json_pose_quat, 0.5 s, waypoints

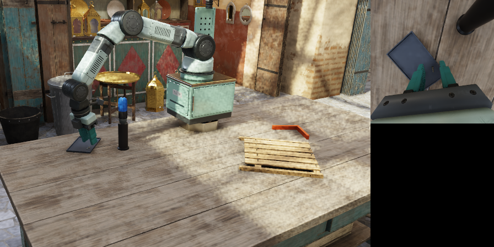R 23 -557 42, -11 24 -97, 92 39 0, 36. Camera 1391 -1048 645, -77 54 -35, 56 83 4
{"arm": {"position": [0.023, -0.557, 0.042], "rotation": [0.111, -0.546, -0.827, -0.071], "gripper": 0.036}}

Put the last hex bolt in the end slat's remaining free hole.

{"arm": {"position": [0.023, -0.557, 0.037], "rotation": [0.111, -0.548, -0.826, -0.071]}}
